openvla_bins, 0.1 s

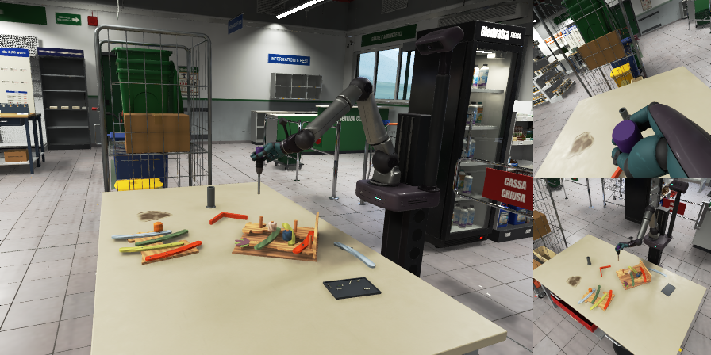R -50 -84 1553, -87 49 2, -11 -23 97, 1, tips 16 42 122, 24 58 125, 6 58 124, -10 44 56, -22 42 51. Base. Camera 573, 3 -98 -22

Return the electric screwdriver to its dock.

117 123 142 128 129 128 0 128 128 128 128 128 128 128 128 128 128 128 128 128 128 128 128 128 128
